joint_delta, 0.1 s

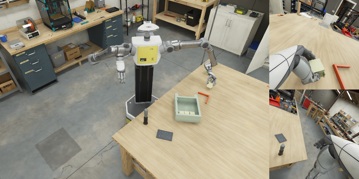R joints 73 72 -28 104 -103 100 -138, 576 -276 521, 0 0 -100, 100 0 0, 104, tips 9 -10 133, 25 112 135, 7 113 135, -11 113 131. L joints -3 97 -85 69 -105 -50 -68, 248 743 63, 61 -49 -62, -45 -86 23, 41, tips 14 -22 134, 27 -80 135, 7 -79 135, -11 -46 61. Torso joints 765. Base. Camera 1860 -277 1554, -73 6 -68, 9 100 -1

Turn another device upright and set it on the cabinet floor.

R499501500500500499500500 L501495502502521501630485t501459485i497523494m499521493r500500500 B500500500
